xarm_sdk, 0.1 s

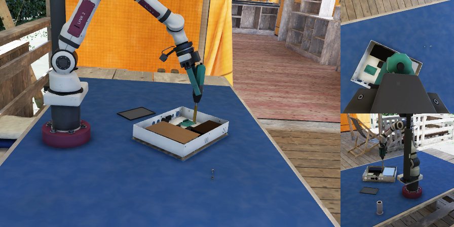R 469 4 210, 41 -17 -90, -36 -93 1, 34. Camera 283 -1167 557, 7 93 -35, 100 -5 8
arm.set_servo_cartesian([468.8, 3.7, 209.8, 179.2, -26.4, -20.7])
arm.set_gripper_position(361)

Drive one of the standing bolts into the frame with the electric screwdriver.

arm.set_servo_cartesian([486.4, -33.7, 214.9, 178.7, -25.8, -15.5])
arm.set_gripper_position(3)
